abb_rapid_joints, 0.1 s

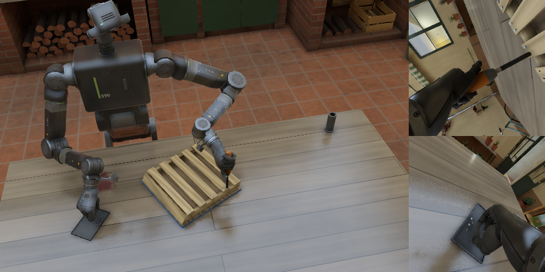R joints 13 18 -35 109 -10 -89 60, 430 -155 18, 1 0 -100, 91 -41 1, 0, tips 17 41 106, 19 52 108, 7 45 63, -10 43 56, -22 42 51. L joints 7 66 -28 124 -13 -71 5, 444 455 197, 35 88 -32, -91 40 8, 0, tips 66 -96 78, 21 -30 71, 6 -29 60, -11 -27 53, -28 -38 68. Torso joints 325. Base. Camera 1530 158 1415, -72 11 -68, 18 98 -4
T_ROB_R: MoveAbsJ [13.4,17.9,-35.4,108.6,-10.4,-89.1,60.0], vmax, fine, tool0;
T_ROB_R: g_MoveTo 0.0;
T_ROB_R: Set_thumb [17.5,41.0,106.0];
T_ROB_R: Set_index [19.1,52.1,107.8];
T_ROB_R: Set_middle [6.9,44.8,62.7];
T_ROB_R: Set_ring [-9.7,43.3,55.8];
T_ROB_R: Set_little [-21.6,41.5,51.0];
T_ROB_L: MoveAbsJ [7.3,66.2,-27.7,124.4,-13.3,-71.5,4.6], vmax, fine, tool0;
T_ROB_L: g_MoveTo 0.0;
T_ROB_L: Set_thumb [65.5,-95.9,78.3];
T_ROB_L: Set_index [21.4,-30.4,71.1];
T_ROB_L: Set_middle [5.7,-28.5,60.0];
T_ROB_L: Set_ring [-11.0,-26.9,53.4];
T_ROB_L: Set_little [-27.6,-38.2,67.7];
Set_torso [325.1];
Set_base [0.0,0.0,0.0];

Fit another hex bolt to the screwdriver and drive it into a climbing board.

T_ROB_R: Set_thumb [18.2,47.1,102.7];
T_ROB_R: Set_index [19.8,46.3,104.4];
T_ROB_R: Set_middle [6.9,44.8,62.6];
T_ROB_R: Set_ring [-9.8,43.5,55.6];
T_ROB_R: Set_little [-21.3,41.5,51.0];
T_ROB_L: MoveAbsJ [7.4,65.8,-28.0,124.4,-13.7,-71.7,4.5], vmax, fine, tool0;
T_ROB_L: Set_thumb [64.3,-95.4,80.1];
T_ROB_L: Set_index [21.8,-29.4,67.3];
T_ROB_L: Set_middle [5.6,-30.7,58.9];
T_ROB_L: Set_ring [-11.1,-27.9,50.6];
T_ROB_L: Set_little [-27.6,-38.3,65.7];
